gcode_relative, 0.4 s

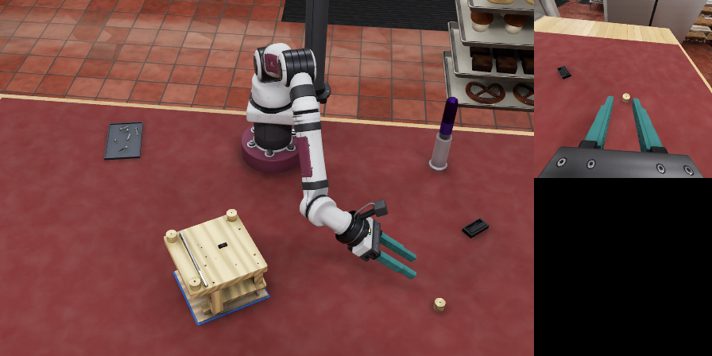R 441 341 116, 3 81 -58, 100 -3 0, 34. Camera 1340 169 1224, -71 -10 -70, -13 99 -1

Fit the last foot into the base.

G91 G1 X14.8 Y61.6 Z-48.3 A-3.3 B0.7 C1.7 S34.3
